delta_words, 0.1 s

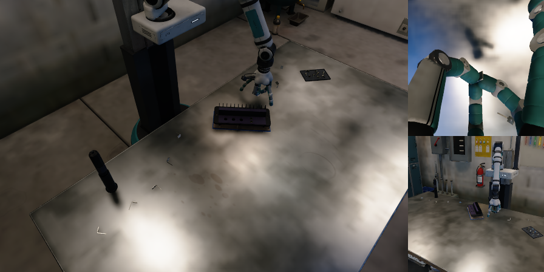R 280 941 1090, 0 100 0, 64 0 77, 0, tips 0 -7 132, 90 -30 145, 5 7 133, -5 6 133, -91 -29 145. Base. Camera 973, -1 76 65, 100 1 0

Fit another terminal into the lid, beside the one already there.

R left 14 up 31 near 16 cw 5 open 1t500503497i506498497m500498499r500498499l495498497 B500500500
